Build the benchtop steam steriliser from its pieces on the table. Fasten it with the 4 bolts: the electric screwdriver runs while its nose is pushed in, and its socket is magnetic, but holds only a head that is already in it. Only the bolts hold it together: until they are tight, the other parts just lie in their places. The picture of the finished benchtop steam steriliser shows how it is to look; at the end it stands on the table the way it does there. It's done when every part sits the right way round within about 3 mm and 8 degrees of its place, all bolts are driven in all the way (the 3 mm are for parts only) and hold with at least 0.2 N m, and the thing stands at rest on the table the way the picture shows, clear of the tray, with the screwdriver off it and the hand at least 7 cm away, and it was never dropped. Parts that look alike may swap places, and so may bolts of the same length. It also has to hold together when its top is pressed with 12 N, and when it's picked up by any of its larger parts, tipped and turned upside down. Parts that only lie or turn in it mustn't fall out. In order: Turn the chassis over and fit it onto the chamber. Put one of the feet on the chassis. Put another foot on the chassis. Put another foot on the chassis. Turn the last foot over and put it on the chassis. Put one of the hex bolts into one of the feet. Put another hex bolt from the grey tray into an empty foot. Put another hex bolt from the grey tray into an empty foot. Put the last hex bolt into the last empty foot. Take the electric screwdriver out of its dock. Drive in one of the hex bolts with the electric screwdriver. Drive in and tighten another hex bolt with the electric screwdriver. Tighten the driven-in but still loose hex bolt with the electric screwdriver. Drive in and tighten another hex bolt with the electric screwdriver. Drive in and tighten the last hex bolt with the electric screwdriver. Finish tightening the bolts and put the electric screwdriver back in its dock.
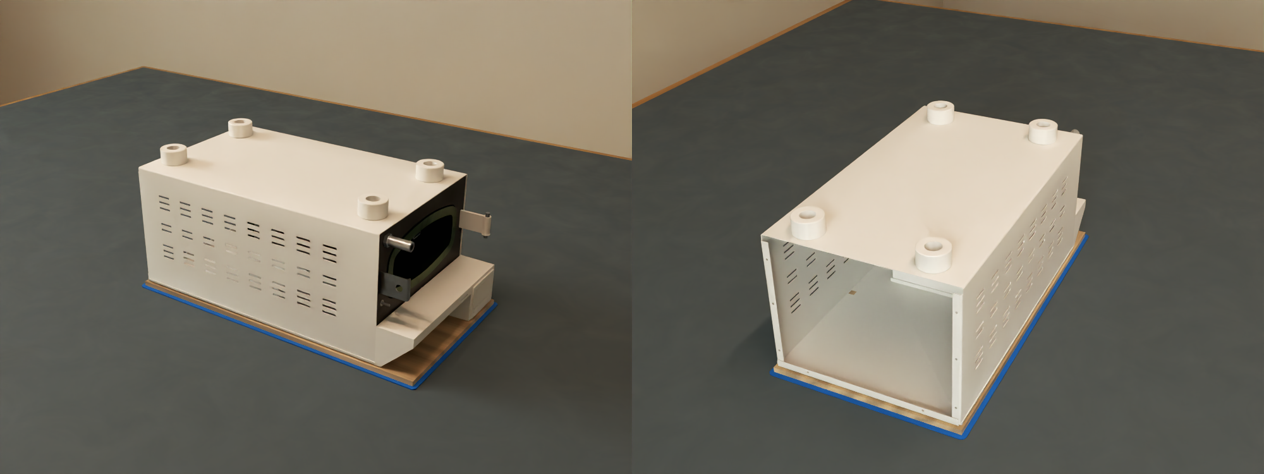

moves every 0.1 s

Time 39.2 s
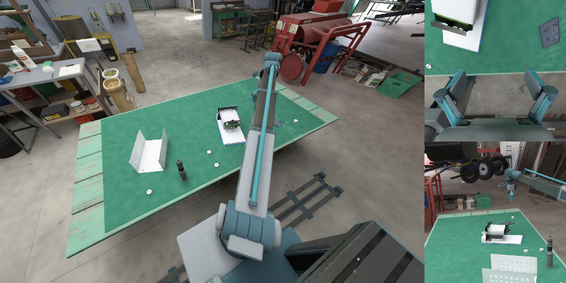C549 R571628447499600498589501546096e565577424 E472550

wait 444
R497500499
R490501497500501500500
R478502493500502500460
R464503489500502500460
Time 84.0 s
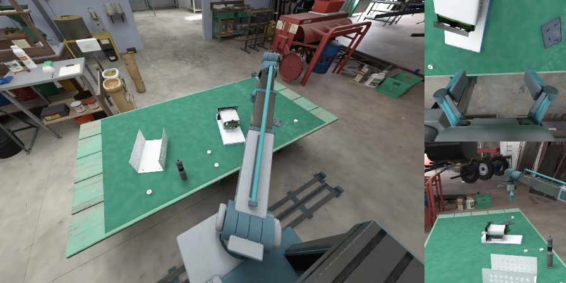C549 R568628447499600498589501545096e562578423 E472550

R452504485500503500460
R443505482500504500460
R439507480500504500463
R437507478500504500500
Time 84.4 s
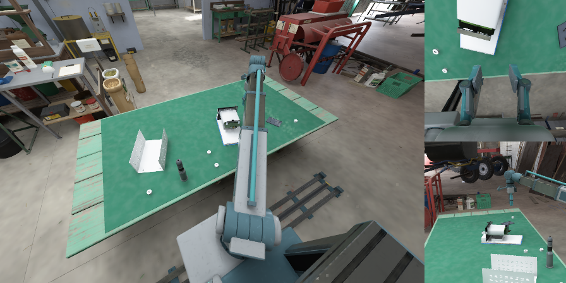C549 R550630441500600498591501542042e546579417 E472550

R437508478500504500500
R436507478500505501500
R437508479500505501500
R438508479500504501500
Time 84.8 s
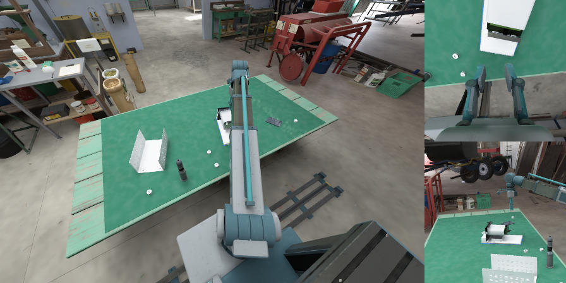C549 R527632433500600499593501536035e526582409 E472550

R438509479500504500500
R437509479500504500500
R437509479500505501500
R437509479500504501500
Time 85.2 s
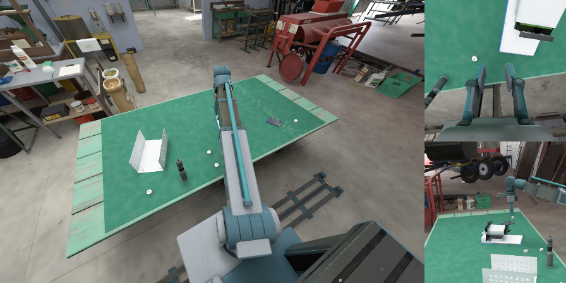C549 R505635426500600499595500532035e507585401 E472550

R437509479500504501500
R437509479500504500500
R437510479500505500500
R438510479499505501500
